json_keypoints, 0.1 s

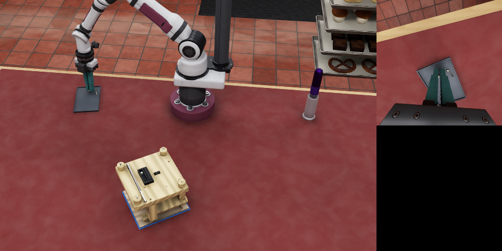R -47 -417 19, 6 -2 -100, 31 95 0, 5. Camera 1340 169 1224, -71 -10 -70, -13 99 -1
{"arm": {"points": [-53.6, -415.1, 138.5, -50.8, -429.2, 18.7, -43.1, -405.5, 18.7]}}

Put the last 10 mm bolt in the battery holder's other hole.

{"arm": {"points": [-46.7, -411.5, 156.5, -46.1, -425.9, 36.7, -39.3, -401.9, 36.5]}}
